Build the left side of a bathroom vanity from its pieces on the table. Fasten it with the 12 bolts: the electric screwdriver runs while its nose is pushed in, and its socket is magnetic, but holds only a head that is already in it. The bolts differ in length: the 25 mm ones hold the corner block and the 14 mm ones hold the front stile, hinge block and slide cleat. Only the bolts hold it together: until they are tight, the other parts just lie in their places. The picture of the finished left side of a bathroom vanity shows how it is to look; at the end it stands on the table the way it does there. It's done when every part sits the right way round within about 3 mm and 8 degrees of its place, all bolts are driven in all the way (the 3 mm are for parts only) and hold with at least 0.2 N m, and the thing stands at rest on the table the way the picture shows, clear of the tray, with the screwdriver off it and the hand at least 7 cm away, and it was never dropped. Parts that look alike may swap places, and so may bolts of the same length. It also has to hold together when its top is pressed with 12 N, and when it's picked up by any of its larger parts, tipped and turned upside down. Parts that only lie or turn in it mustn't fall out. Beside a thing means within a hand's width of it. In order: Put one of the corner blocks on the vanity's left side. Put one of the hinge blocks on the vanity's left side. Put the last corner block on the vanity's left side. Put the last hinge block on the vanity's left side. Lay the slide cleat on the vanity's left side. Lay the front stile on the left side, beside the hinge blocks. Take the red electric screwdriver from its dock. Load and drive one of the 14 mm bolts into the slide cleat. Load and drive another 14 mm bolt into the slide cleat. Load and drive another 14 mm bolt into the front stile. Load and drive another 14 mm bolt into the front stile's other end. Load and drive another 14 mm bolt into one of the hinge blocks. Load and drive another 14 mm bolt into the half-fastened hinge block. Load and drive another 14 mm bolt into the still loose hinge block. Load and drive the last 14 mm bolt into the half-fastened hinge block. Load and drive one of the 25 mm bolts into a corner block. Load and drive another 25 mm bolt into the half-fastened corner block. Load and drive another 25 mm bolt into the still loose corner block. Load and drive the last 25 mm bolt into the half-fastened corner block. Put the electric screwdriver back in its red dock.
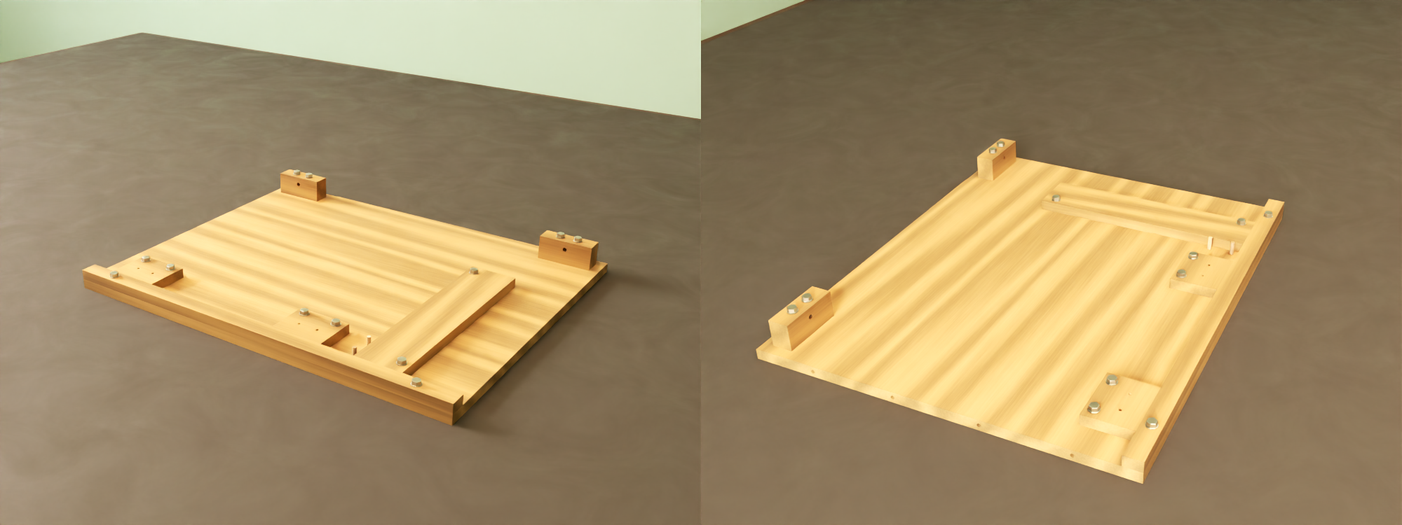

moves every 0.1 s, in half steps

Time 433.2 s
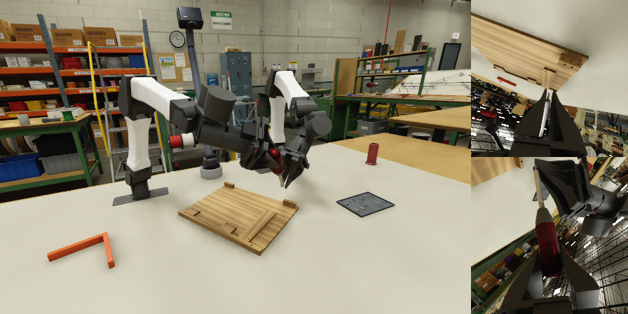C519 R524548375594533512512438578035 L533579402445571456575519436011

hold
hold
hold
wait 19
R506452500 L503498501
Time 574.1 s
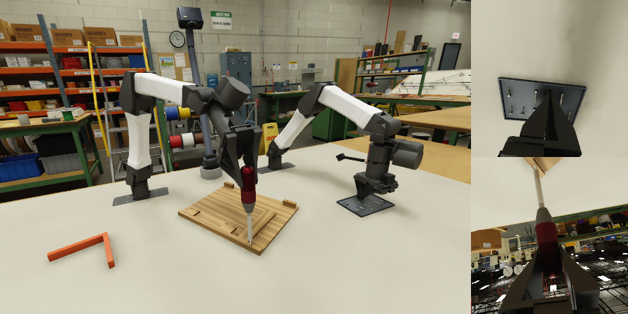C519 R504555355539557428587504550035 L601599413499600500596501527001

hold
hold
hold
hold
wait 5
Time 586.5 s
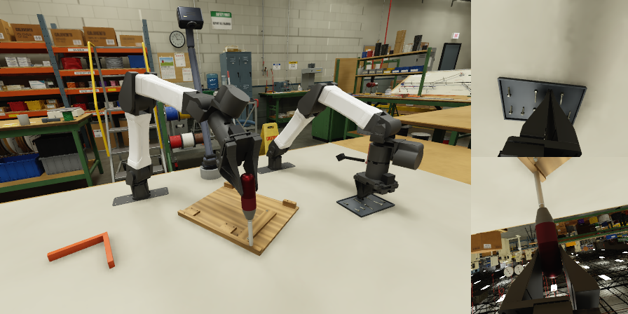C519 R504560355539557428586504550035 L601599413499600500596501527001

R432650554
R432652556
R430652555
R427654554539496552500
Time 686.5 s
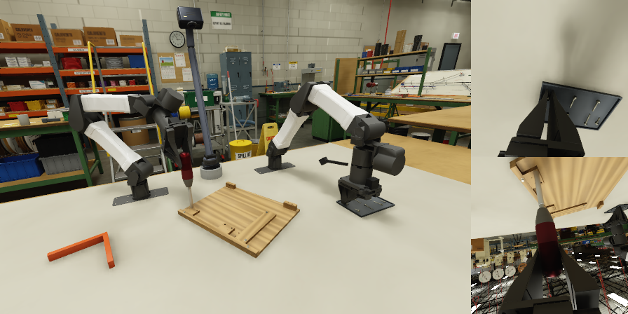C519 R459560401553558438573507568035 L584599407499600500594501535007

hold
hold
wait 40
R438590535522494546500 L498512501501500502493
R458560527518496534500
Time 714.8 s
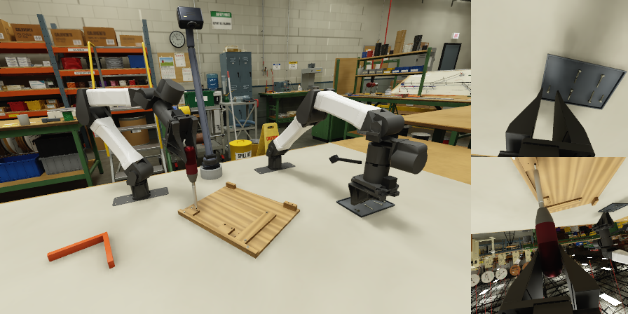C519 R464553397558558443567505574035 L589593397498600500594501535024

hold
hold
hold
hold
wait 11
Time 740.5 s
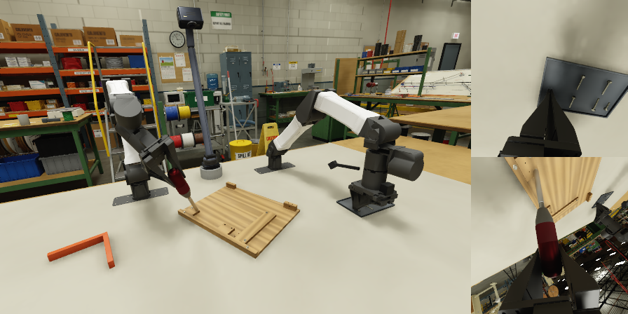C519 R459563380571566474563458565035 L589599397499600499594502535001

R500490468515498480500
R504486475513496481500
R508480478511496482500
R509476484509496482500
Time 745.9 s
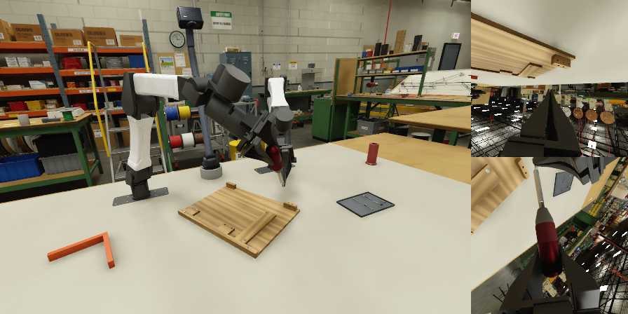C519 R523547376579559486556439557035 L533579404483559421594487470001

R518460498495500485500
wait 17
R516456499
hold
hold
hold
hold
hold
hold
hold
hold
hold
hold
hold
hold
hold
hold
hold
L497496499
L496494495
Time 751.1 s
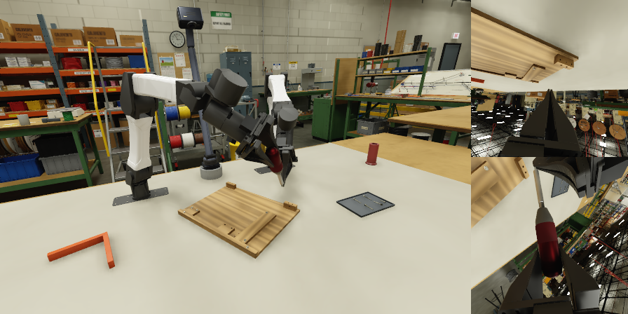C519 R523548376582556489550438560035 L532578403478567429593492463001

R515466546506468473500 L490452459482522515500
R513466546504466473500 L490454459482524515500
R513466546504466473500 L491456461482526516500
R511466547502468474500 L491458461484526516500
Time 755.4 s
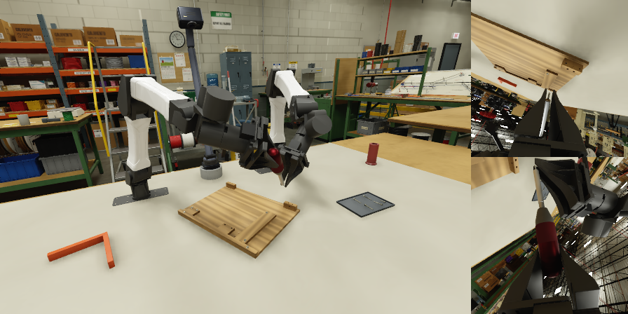C519 R524548376594532512512437577035 L533578403445572457575520436011

hold
hold
hold
hold
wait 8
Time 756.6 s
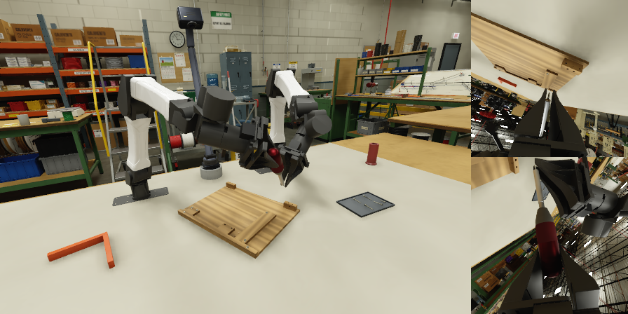C519 R524548376594532512512437577035 L533578403445572457575520436011

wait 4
L501500502
R506448498 L506494504500500500500
R505442496 L513490508
R503436495489500487500 L532488506503494497500
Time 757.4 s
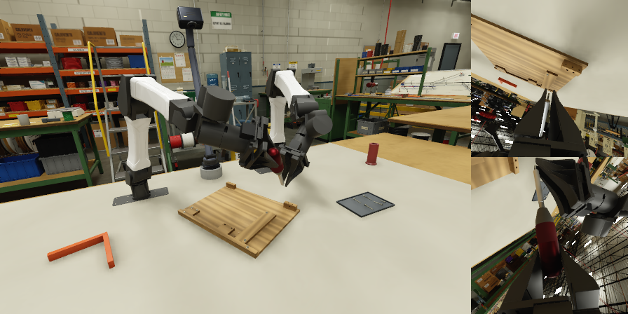C519 R524547375594533512512437576035 L534578404445572458575520437011

R502434493487504487500 L549488501507488496513
R497442497483512493500 L570488487512480492500
R487450500477522501500 L589496477520472491500
R474456504469532508500 L605506467528464489500
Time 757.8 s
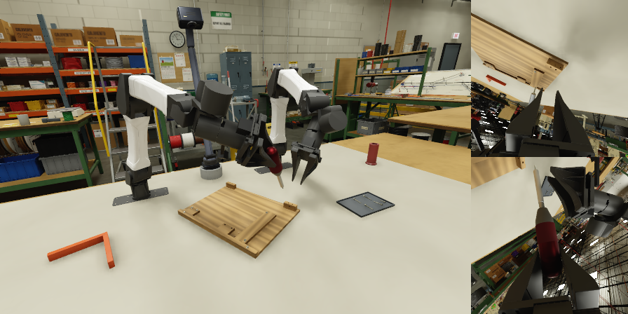C519 R522547374592539501523442579035 L546576402453577457583521448024

R463460508465538514500 L614514468532460487500
R450466508461542517500 L620518473531460485500
R438468504460542518500 L624520480532460487500
R427466501460542518500 L623524490532460487500
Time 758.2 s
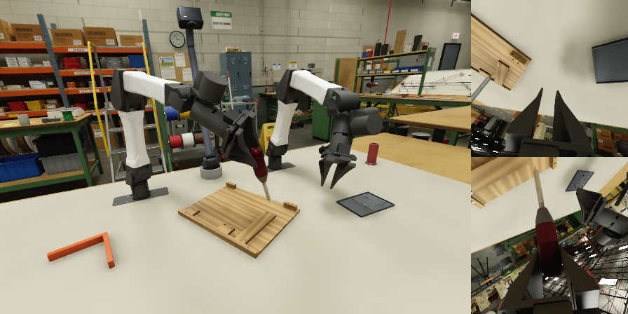C519 R513549376581552473549463579035 L565579397469587463593521471024

R422462499460540518500 L622530499532460487500
R423458496461534515500 L618534511532460487500
R430458494463530510500 L618536518532460489500
R451460491469522502500 L615538529532462489500
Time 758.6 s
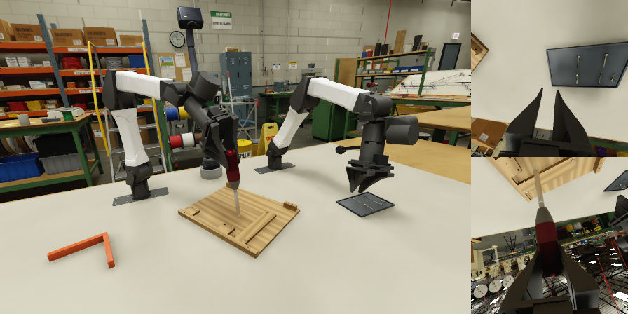C519 R494551377556559442573496568035 L590584397486596477599515504024

R470464491475516496500 L611540537532462489500
R491468491 L599538543530466490500
R505470490 L586536543527470491500
R516466491 L563528536521476493500
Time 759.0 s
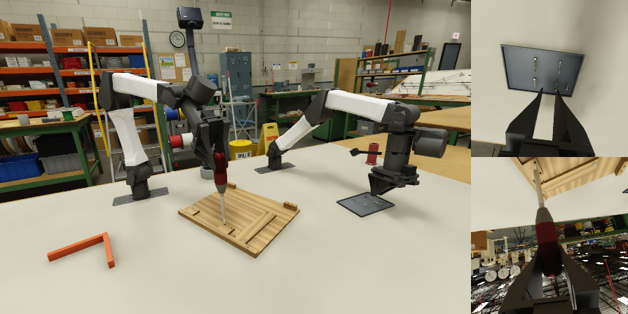C519 R487553377549558435578505563035 L608590403496600492597506525024

L543520528515484495500
L523510518508490497500
L509506508
hold
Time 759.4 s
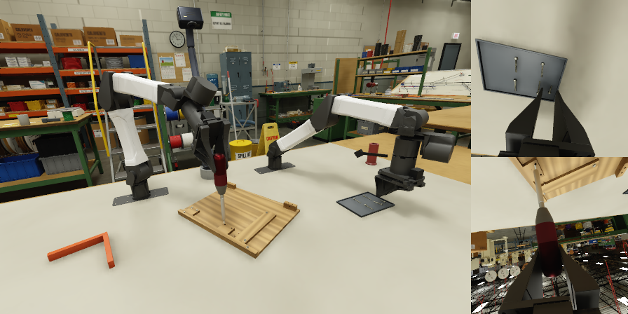C519 R488554377549558435577505563035 L615593408499600499594501535024

hold
hold
hold
hold
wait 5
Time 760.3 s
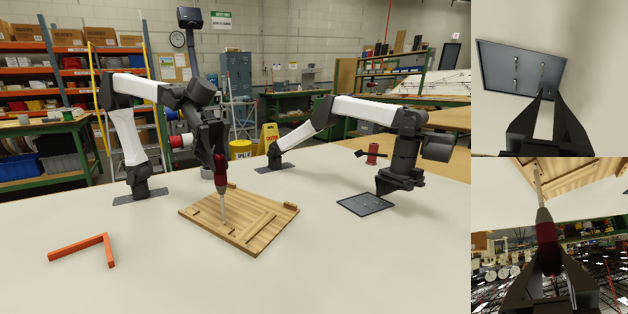C519 R488554377549558435577505563035 L615593408499600499594501535024

hold
hold
hold
hold
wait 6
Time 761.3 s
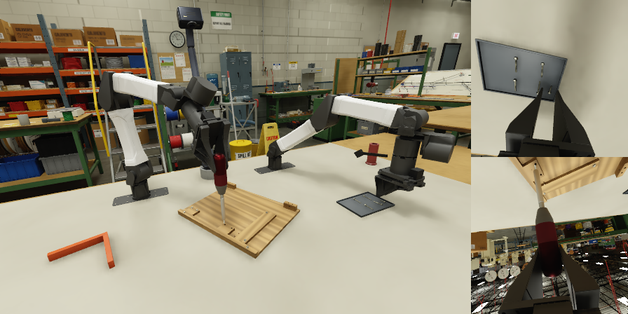C519 R488554377549558435577505563035 L615593408499600499594501535024

hold
hold
hold
hold
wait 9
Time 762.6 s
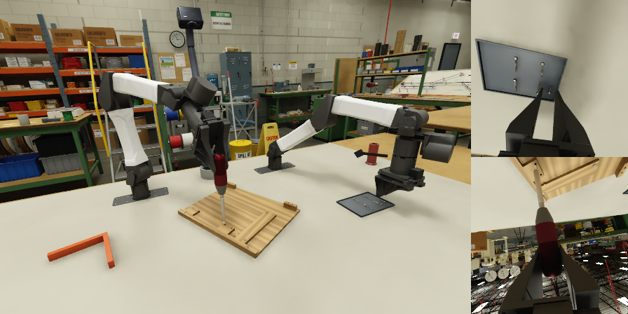C519 R488554377549558435577505563035 L615593408499600499594501535024

hold
hold
hold
hold
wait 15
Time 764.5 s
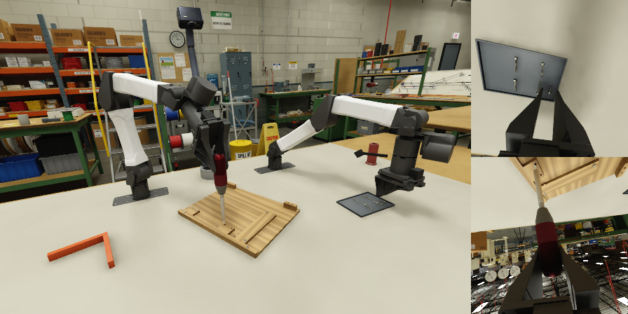C519 R488554377549558435577505563035 L615593408499600499594501535024

hold
hold
hold
hold
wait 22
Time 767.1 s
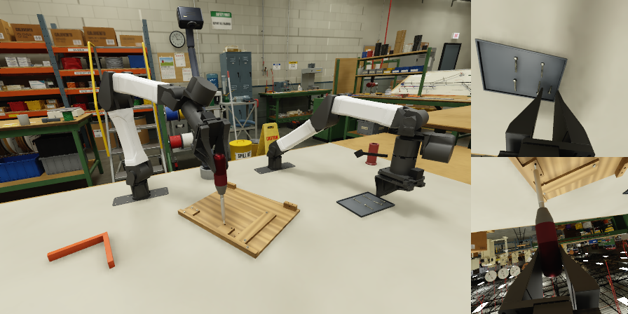C519 R488554377549558435577505563035 L615593408499600499594501535024

hold
hold
hold
hold
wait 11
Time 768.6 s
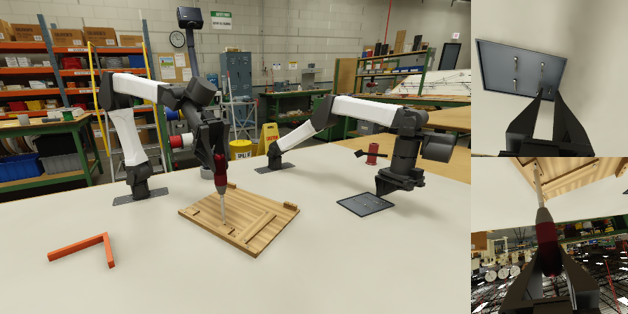C519 R488554377549558435577505563035 L615593408499600499594501535024

hold
L503506503503500501489
R518456490 L503516503
R518458492 L503522503502500499500
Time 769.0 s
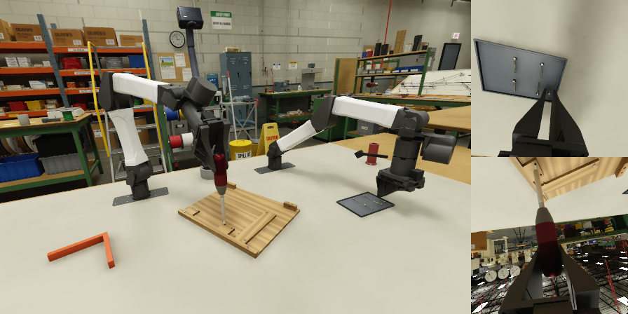C519 R488554377550558435577505563035 L615594408499600500594501535013

R518460490 L503524503501500497500
R518460490 L501518504
R518460490
R518460490
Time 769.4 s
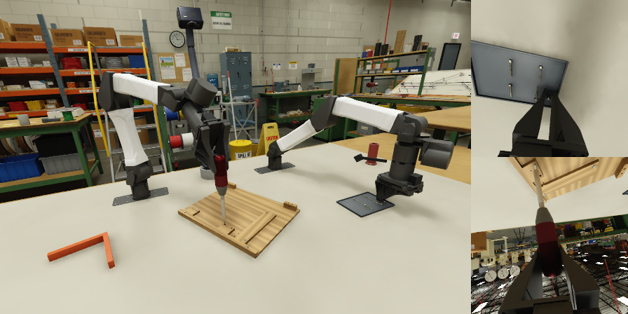C519 R488555377550557435577505563035 L615597408499600500594501535013

R518460490 L503500503
R517460488
R517460488
R517462488
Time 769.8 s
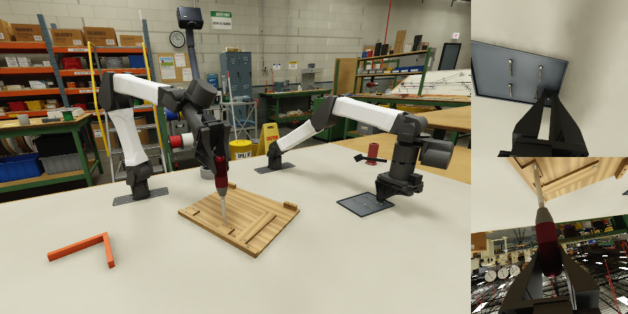C519 R488555377550557435577505563035 L615597408499600500594501535013

R516462486
hold
R518460490
hold
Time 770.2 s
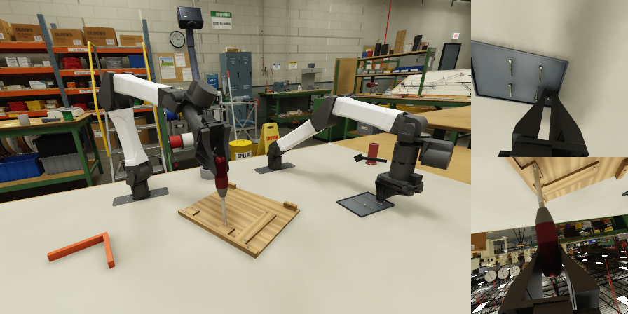C519 R488556377550557435577505563035 L615597408499600500594501535013

hold
hold
R517458488
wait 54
L503500501499500498496
R517462488
R517468488
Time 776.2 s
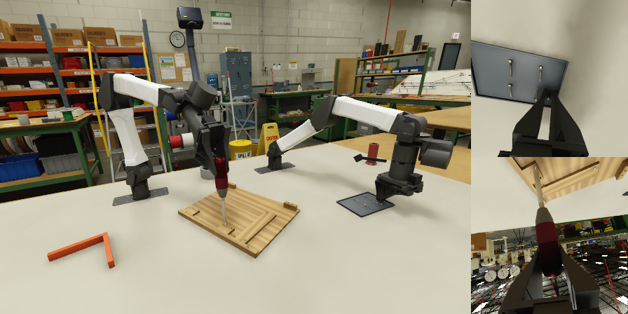C519 R488556377550557435577505563035 L615597408499600500594501534013

R515470489491502486500 L503504503500500500506
R514468491492502488500 L503506501
R510474492492502490500 L503508501
R508480491495502491500 L501510502
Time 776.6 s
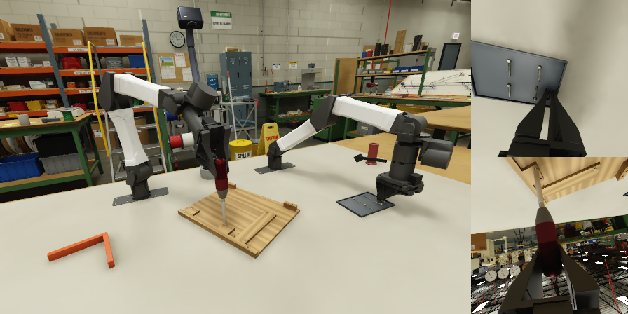C519 R488557377550557435577505563035 L616598408500600500594500534009

R503492495497500497500
R501504502500500500500
R494518506504500505500
R484534509508500512500
R476552516510498518500
R466570524515498525500
R455586530519498532500
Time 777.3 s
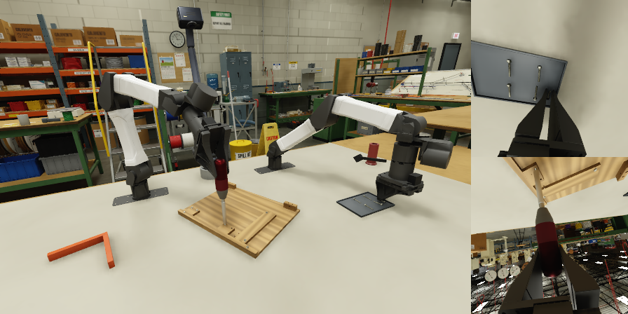C519 R488558377550558435577505564035 L615598408500600500594500535009

R449598536523498537500
R445600537523498539500
R443602538524498540500
R443602538
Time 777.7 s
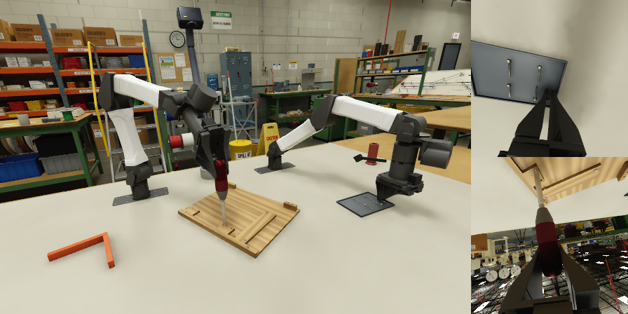C519 R488558377549558435577505563035 L615598408500600500594500535009

hold
R444602540
R444602540
R443602538
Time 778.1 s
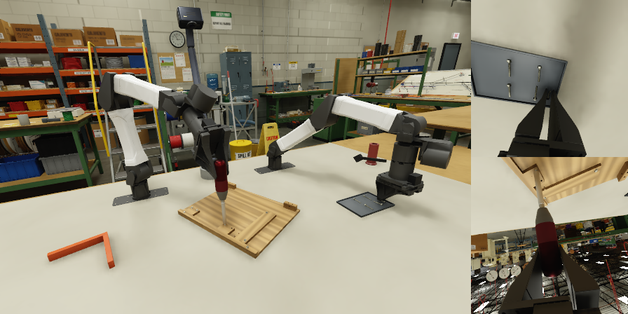C519 R488559377549558435577505563035 L615598408500600500594500535009

R441602539527496542500
hold
R442604542
hold
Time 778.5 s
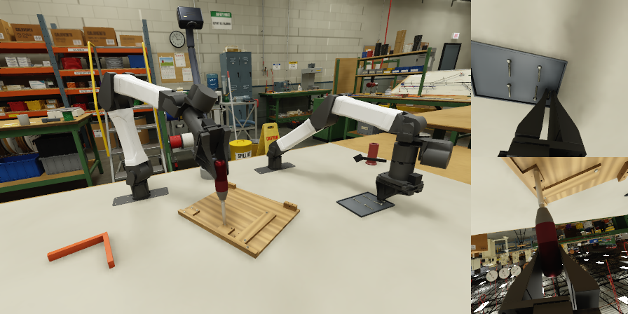C519 R488559377549558435577505563035 L615598408500600500594500535009

hold
R440606541
hold
R440608541
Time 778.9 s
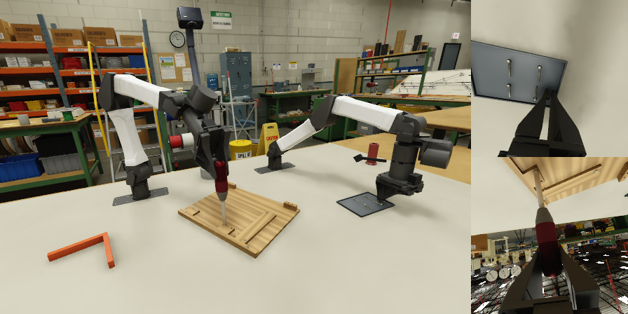C519 R488559377549558435577505563035 L615598408500600500594500535009

R438608542527496544500
hold
R439608544
R439610544
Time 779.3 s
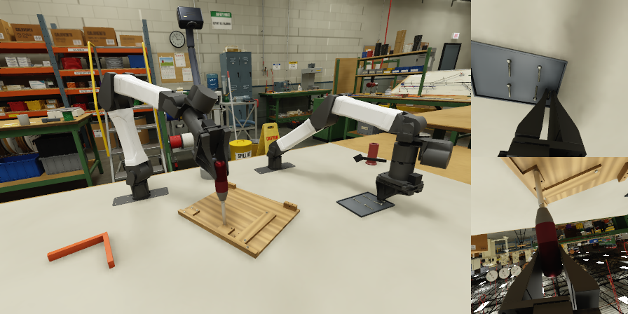C519 R488559377549558435577505563035 L615598408500600500594500535009

R436612542
R436612542528496546500
R437612544
R435614545
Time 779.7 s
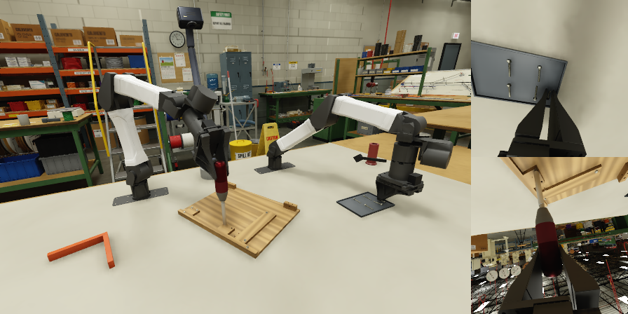C519 R487559377549558435578505563035 L615598408500600500594500535009

R436614547530494547500
R432616544
R434616547
R432618548
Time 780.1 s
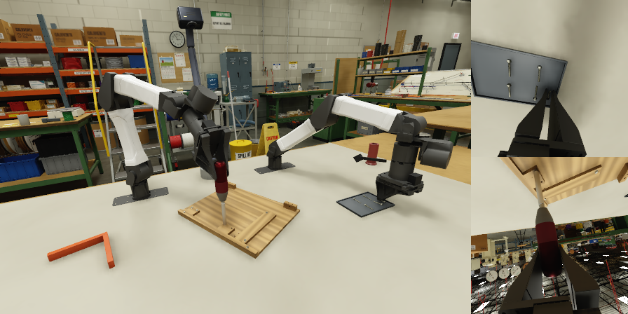C519 R487560377549558435577505563035 L615598408500600500594500535009

R430620549531496549500
R430622551
R427622547
R425624548532494551500
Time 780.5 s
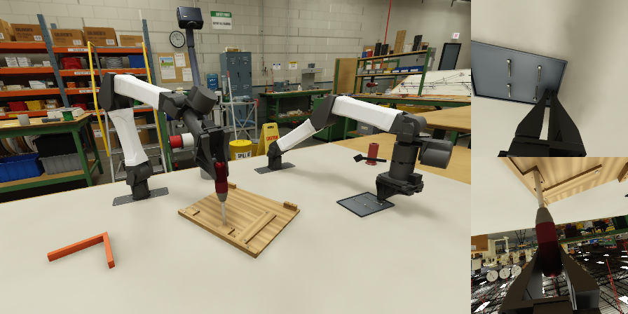C519 R487560377549558435578505563035 L615598408500600500594500535009

R427626552
R427626554
R423626553532494552500
R422628551
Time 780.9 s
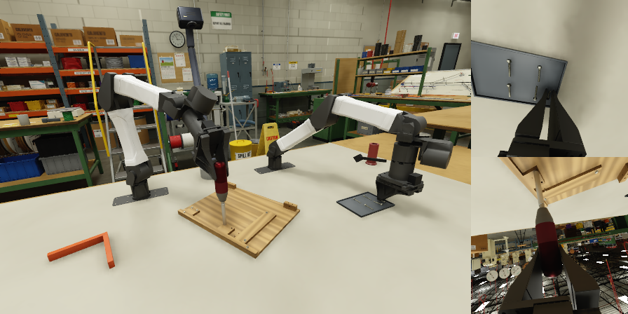C519 R487560377549558435577505563035 L615598408500600500594500535009

R422628551535494554500
hold
hold
hold
